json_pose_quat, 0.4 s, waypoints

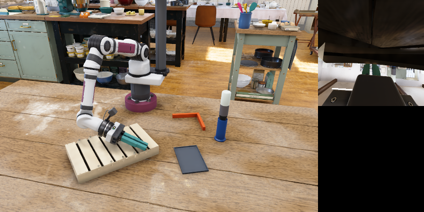R 414 138 817, 1 94 -35, -100 2 2, 6. Camera 1113 360 1376, -86 -20 -47, -23 97 0
{"arm": {"position": [0.414, 0.138, 0.817], "rotation": [0.402, -0.571, 0.589, 0.406], "gripper": 0.006}}

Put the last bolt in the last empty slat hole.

{"arm": {"position": [0.414, 0.137, 0.813], "gripper": 0.000}}
